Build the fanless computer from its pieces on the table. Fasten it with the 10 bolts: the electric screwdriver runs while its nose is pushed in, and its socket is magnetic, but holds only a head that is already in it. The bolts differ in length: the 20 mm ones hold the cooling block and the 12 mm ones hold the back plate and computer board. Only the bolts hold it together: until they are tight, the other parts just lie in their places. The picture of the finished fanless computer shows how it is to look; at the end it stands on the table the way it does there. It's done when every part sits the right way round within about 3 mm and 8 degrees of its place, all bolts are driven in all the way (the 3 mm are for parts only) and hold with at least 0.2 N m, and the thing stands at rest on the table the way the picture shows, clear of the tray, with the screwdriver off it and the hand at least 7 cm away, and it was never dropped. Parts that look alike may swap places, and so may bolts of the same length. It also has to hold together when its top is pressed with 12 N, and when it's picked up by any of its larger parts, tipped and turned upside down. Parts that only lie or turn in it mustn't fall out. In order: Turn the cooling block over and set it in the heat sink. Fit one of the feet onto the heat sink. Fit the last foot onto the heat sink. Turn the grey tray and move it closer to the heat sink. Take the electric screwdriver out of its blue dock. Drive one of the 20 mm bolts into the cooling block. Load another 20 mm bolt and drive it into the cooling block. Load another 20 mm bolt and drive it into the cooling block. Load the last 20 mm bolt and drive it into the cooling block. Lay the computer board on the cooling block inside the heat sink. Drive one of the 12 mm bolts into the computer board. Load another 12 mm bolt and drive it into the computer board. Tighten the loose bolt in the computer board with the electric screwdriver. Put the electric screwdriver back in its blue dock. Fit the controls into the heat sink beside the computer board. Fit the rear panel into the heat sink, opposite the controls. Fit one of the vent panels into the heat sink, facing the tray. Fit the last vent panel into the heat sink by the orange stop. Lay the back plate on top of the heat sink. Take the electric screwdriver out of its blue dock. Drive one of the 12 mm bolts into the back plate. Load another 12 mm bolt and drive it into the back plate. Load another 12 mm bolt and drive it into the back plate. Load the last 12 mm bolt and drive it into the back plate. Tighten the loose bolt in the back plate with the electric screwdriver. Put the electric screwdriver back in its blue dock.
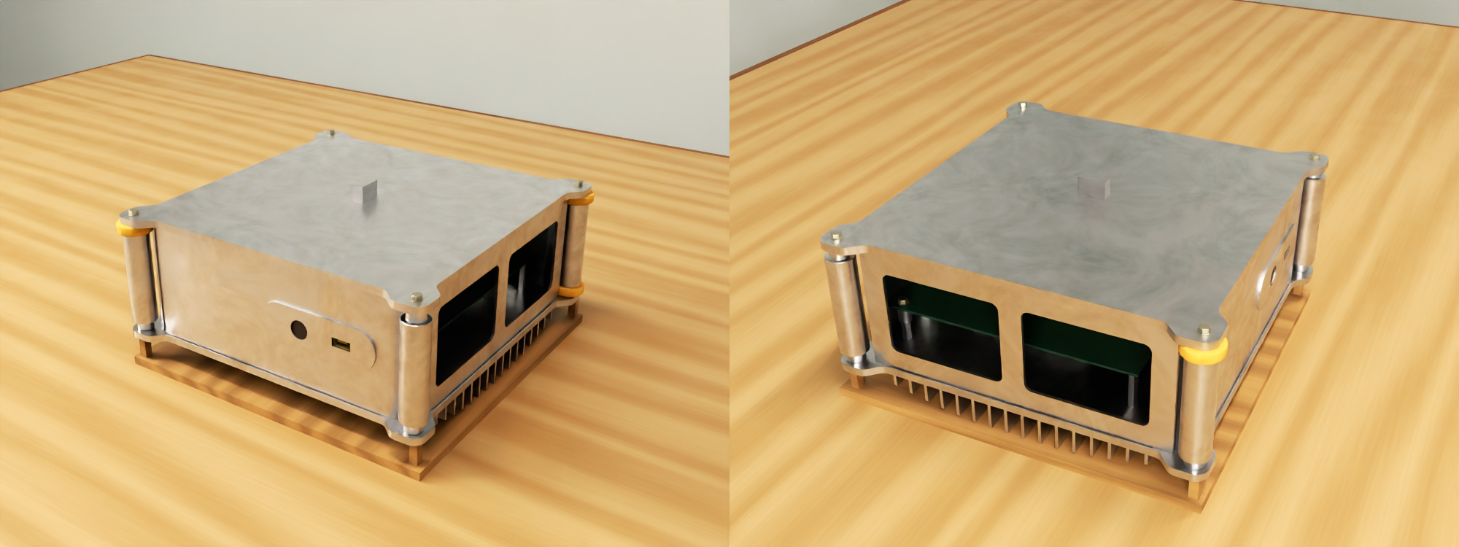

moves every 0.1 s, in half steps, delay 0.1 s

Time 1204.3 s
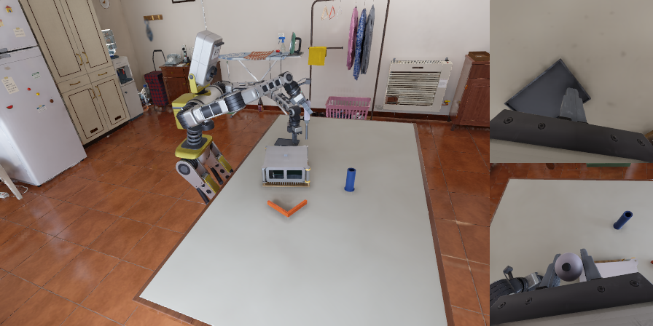C531 R574641597558582498497500400035e481605560 L562716656499600500532501405000e521638710

L487454493500500500505
R498498500 L485454491
L487470491
L493484495
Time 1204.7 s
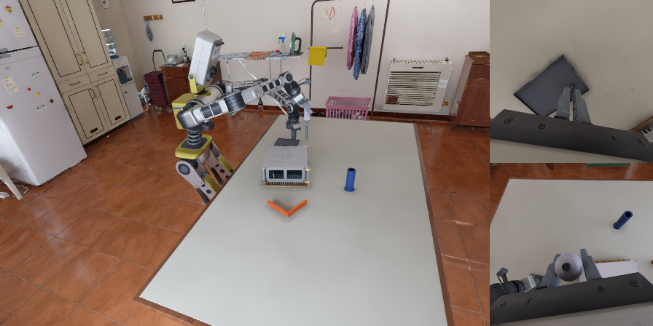C531 R574641597558582498497500400035e481605560 L560709655499600500532501405007e520634712

hold
hold
hold
L498500498
hold
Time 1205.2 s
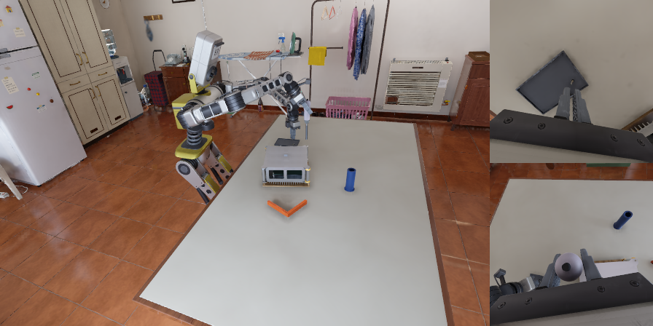C531 R574641597558582498497500400035e481605560 L559707655499600500532501405007e520633712

L500500500
hold
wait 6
L498502500500502500500
L496514500500512500500
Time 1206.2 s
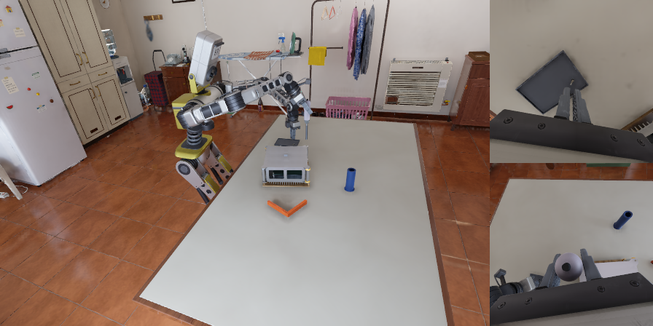C531 R574641597558582498497500400035e481605560 L559707654499600500532501405007e520633712

L496526500500522500500
L496538498500524500500
L496540498500518500500
L496534498500510500500
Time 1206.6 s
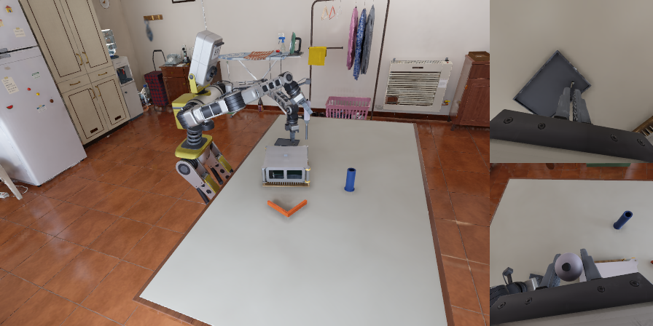C531 R574641597558582498497500400035e481605560 L558713654499600501518501402007e520636711

L498526500
L500518502
L500510502
hold
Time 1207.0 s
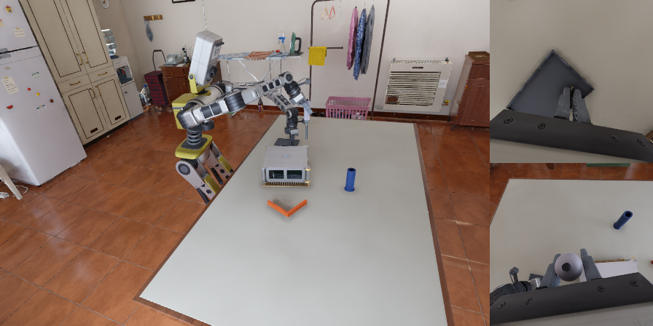C531 R574641597558582498497500400035e481605560 L558718654499600500515501401007e520639710

hold
L500504502500500500497
hold
L500504502
hold
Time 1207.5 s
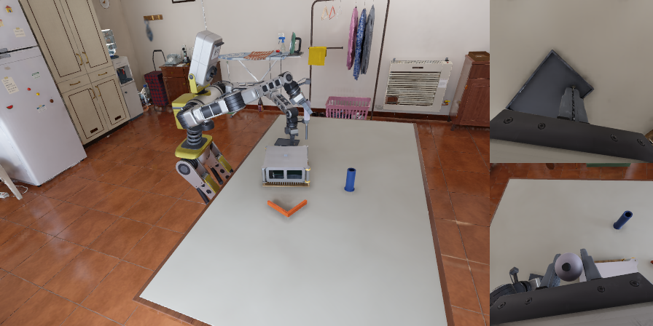C531 R574641597558582498497500400035e481605560 L558718654499600500515500401002e520639710

hold
hold
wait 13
R491500507 L500492500498502500500
R473500517500504500500 L498472498496506500500
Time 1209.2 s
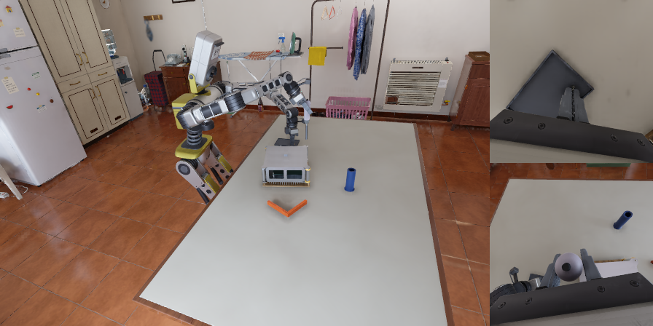C531 R574641597558582498497500400035e481605560 L558718654499600500515500401002e520639710

R450498529500508500500 L493460491486520503500
R428498543500508500500 L482468482468542505500
R414504550500510502500 L476480478456558504500
R410506553500512502500 L472488479452562500500
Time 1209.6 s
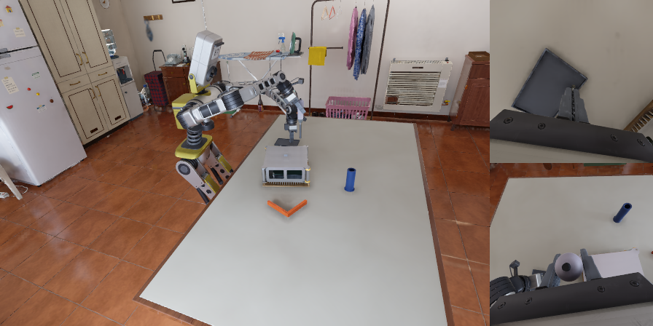C531 R564641603558581496493500400035e478602557 L556712652496599489499488401002e519637716

R409508555500512500500 L474488476449560495500
R407506557500512500500e487466515 L474486476449558489500
R417512554500510502500 L474486476446558485500e477528536
R432528543500508502500 L474486478446556481500
